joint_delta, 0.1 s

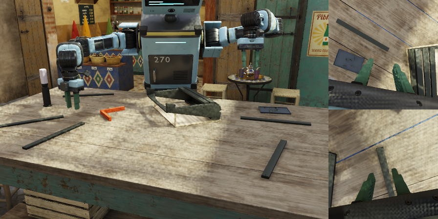R joints 115 47 -86 60 87 -88 -138, 625 -437 102, 0 -1 -100, 50 87 0, 38. L joints 151 71 -106 115 95 -88 43, 484 369 254, 26 0 -97, 1 -100 0, 44. Torso joints 368. Base. Camera 1869 -11 498, -95 -2 -32, -1 100 -1

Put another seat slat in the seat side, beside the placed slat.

R478496502493494520497500 B500500500
